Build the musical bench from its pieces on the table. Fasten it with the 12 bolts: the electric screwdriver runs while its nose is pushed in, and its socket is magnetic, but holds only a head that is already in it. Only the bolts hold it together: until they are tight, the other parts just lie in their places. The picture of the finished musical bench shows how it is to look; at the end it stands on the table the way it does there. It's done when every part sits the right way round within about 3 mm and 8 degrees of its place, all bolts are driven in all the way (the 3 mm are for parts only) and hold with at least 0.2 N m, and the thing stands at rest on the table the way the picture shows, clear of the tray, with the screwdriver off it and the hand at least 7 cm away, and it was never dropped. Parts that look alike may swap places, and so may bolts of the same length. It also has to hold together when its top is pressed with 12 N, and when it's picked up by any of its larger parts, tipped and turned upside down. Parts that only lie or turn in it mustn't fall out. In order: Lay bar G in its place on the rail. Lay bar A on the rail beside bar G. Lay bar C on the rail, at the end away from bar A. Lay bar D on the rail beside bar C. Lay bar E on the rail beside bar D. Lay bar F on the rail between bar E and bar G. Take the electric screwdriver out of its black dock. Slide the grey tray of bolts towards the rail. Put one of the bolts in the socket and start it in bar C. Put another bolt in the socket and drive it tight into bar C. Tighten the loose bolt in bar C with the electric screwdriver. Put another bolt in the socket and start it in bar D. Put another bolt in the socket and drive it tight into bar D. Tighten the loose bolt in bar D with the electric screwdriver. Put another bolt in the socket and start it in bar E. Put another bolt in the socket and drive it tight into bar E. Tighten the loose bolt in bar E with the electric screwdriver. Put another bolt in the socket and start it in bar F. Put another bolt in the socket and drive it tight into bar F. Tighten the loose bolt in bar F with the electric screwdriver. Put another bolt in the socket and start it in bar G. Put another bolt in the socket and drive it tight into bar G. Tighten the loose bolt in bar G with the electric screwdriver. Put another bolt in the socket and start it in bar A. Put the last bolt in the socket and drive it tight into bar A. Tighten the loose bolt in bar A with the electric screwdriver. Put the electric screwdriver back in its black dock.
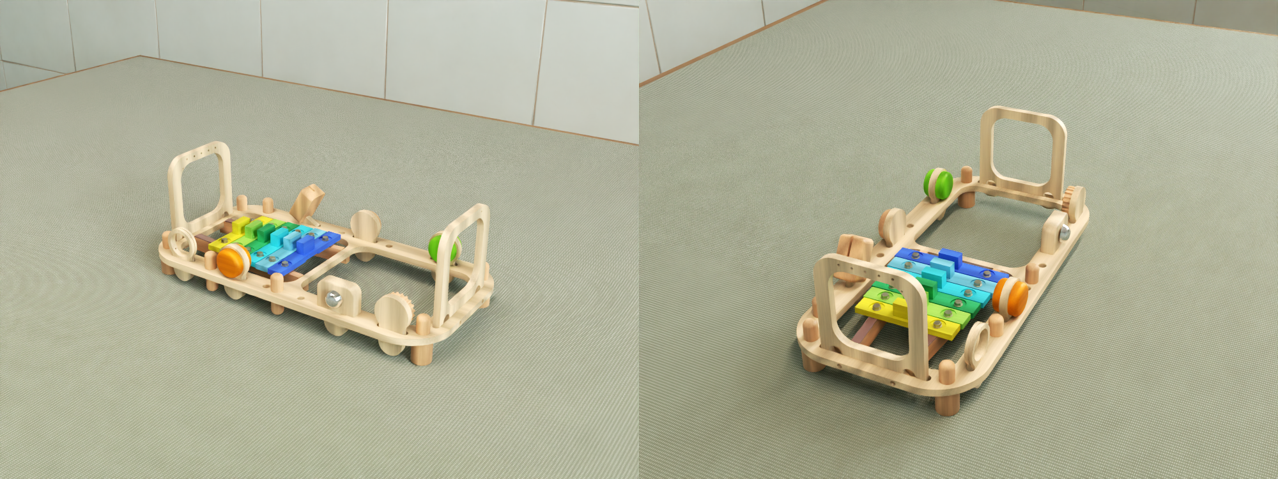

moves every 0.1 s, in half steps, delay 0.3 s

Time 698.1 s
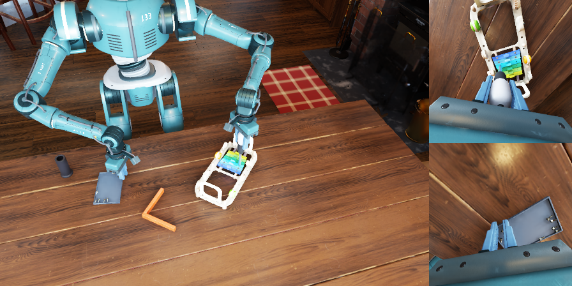C546 R416768453503600499472500404012e345695470 L528736464499600499445500584034e547673538

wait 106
R498500500
R494502501500502500500
R491504504
R491504504500502500500 L500502500
R489504504500502500500
R489504504
R488504502
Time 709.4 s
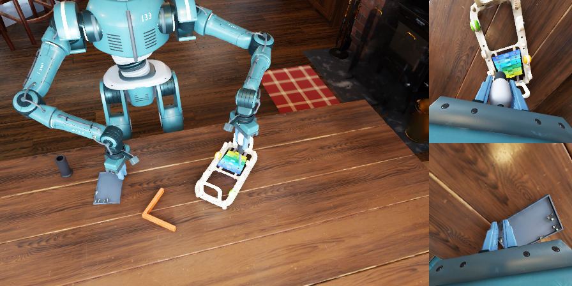C546 R415768453503600499471500404012e344695471 L528736464499600499445500584034e547673538

R488504502
R488504502
R489504504
R489504504
